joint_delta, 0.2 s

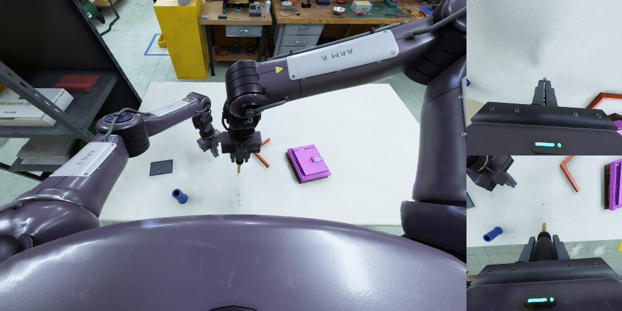R joints 111 17 -108 115 -71 13 6, 379 -22 281, 0 0 -100, 2 -100 0, 35. L joints 69 11 -96 42 -75 10 -21, 521 88 62, -25 -19 -95, 62 -79 0, 2. Torso joints 813. Base. Head 0 60. Camera 125 0 746, 49 0 -87, 0 -100 0

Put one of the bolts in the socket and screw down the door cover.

R501499501500499501500465 L500501500501500500500498 B514443501 E500500
